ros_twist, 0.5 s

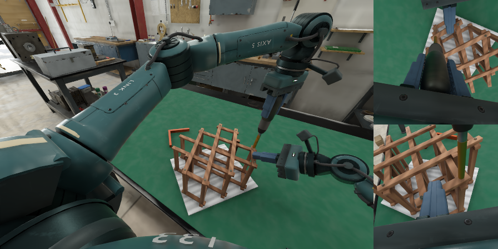R 500 16 186, 10 89 -45, 99 -11 0, 0. L 545 31 340, 0 1 -100, -87 50 0, 35. Base. Head 34 38. Camera 100 48 571, 66 44 -62, 55 -83 0

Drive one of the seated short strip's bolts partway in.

right_twist: {linear: {x: 0.000, y: 0.000, z: 0.000}, angular: {x: 0.00, y: 0.00, z: 0.00}}
right_gripper: {position: 0.000}
left_twist: {linear: {x: 0.000, y: 0.000, z: 0.028}, angular: {x: 0.00, y: 0.00, z: 0.00}}
left_gripper: {position: 0.000}
cmd_vel: {linear: {x: 0.000, y: 0.000}, angular: {z: 0.000}}
head: {pan: 0.00, tilt: 0.00}
